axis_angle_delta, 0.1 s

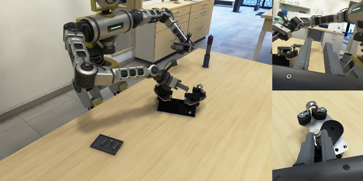R 529 39 121, 52 68 -52, 85 -49 20, 13. L 299 312 205, 0 -96 26, -100 -1 -4, 24. Base. Camera 919 -796 638, -55 66 -51, 77 64 0

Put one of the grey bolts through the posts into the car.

right position: 0.2 -0.1 -0.1; rotation: 0.56 0.83 0.00 3.6; gripper: 0.0
left rotation: -0.23 0.93 -0.29 0.1
